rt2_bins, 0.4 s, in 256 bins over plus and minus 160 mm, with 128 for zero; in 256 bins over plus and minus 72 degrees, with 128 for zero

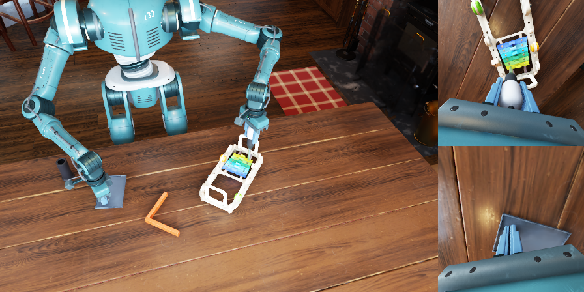R 501 -213 16, 0 0 -100, -94 -33 0, 2. L 461 355 167, -1 0 -100, -95 -32 1, 34. Base. Camera 1309 -23 1074, -66 20 -72, 26 96 2

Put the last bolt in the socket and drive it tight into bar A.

0 128 128 136 128 128 128 255 128 128 128 128 128 128 255 128 128 128
